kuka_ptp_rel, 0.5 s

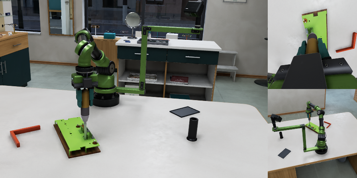R joints 18 46 45 59 -63 102 -45, 530 32 194, 0 0 -100, 53 -85 0, 35. Camera 1586 345 612, -95 -10 -31, -12 99 4

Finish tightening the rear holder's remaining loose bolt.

PTP_REL {A1 -0.66, A2 -0.47, A3 -0.52, A4 -1.68, A5 -0.35, A6 2.17, A7 -1.60}
GRIP(0.0)
